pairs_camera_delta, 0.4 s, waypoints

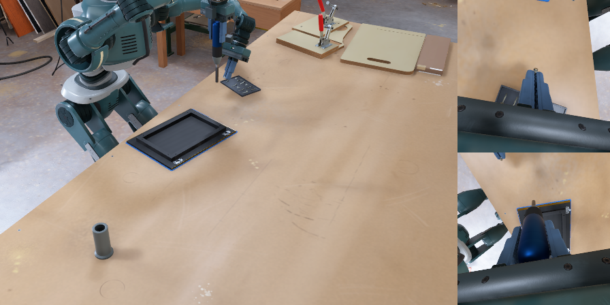R -39 -392 1763, -2 82 57, 78 37 -50, 35. L -5 -297 2011, -34 93 15, -70 -35 62, 2. Base. Camera 991, 2 -82 -58

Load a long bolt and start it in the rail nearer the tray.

R: position x=-1 y=-1 z=-1 rotation rx=+0.1 ry=+0.0 rz=-0.1 grip=-35 | L: position x=-16 y=+23 z=-64 rotation rx=-21.1 ry=-15.6 rz=+11.3 grip=-1 | base forward=+0 left=+0 turn_left=+0.0
